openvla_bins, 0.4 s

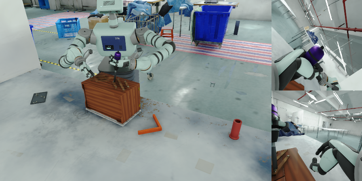R -237 -74 1158, 67 73 12, -10 25 -96, 4, tips 15 27 91, 15 52 92, 5 36 62. L -144 -184 1138, -87 -44 23, 45 -49 74, 0, tips 11 -37 96, 17 -26 97, 5 -37 68. Base. Camera 750, -4 -87 -49

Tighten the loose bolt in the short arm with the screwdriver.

128 128 128 128 128 128 14 128 128 128 128 128 128 128 128 128 124 127 130 126 129 127 0 128 128 128 128 129 127 128 128 128 128 128 128
